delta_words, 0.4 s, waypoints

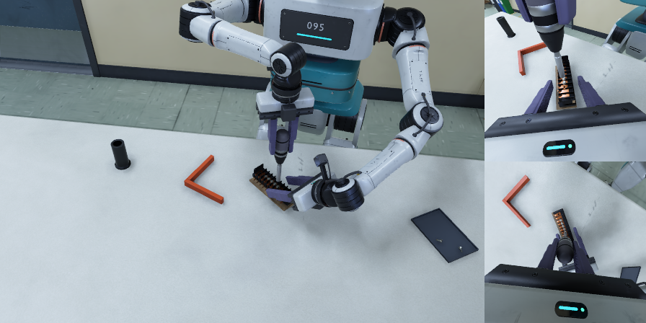R 100 780 840, 0 100 0, 98 0 18, 35. L 108 922 833, -52 58 63, 77 0 64, 64. Base. Camera 961, 0 70 71, 100 0 0

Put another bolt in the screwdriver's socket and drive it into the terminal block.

R left 26 up 49 near 28 tipaway 0 close 10 L right 33 up 45 near 28 tipnear 2 cw 1 tipright 1 close 40
